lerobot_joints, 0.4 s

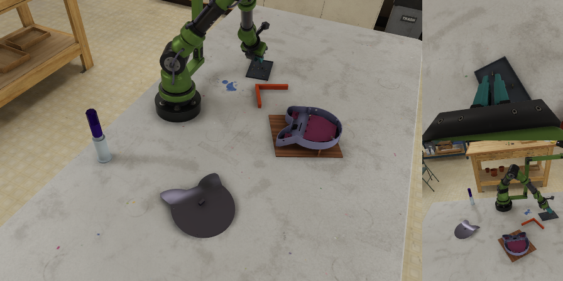R joints -18 35 50 131 49 -15 108, 164 403 44, 8 60 -80, 99 -13 0, 13. Camera 542 -841 811, -31 64 -70, 90 44 1
{"j1.pos": -17.9, "j2.pos": 34.8, "j3.pos": 49.8, "j4.pos": 130.5, "j5.pos": 48.8, "j6.pos": -15.3, "j7.pos": 108.4, "grip.pos": 14}

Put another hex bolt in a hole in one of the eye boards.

{"j1.pos": -16.1, "j2.pos": 45.7, "j3.pos": 53.3, "j4.pos": 128.1, "j5.pos": 41.1, "j6.pos": -25.4, "j7.pos": 114.2, "grip.pos": 14}
